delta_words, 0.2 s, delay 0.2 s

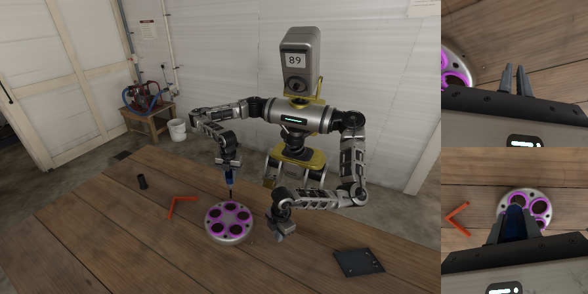R -3 661 766, 0 100 0, 94 0 -33, 33. L 170 760 525, 0 100 0, 45 0 -89, 10. Base. Camera 854, -4 54 84, 100 7 0

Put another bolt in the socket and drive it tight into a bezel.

R up 1 close 10 L left 77 down 26 away 25 ccw 20 open 1 B500500500
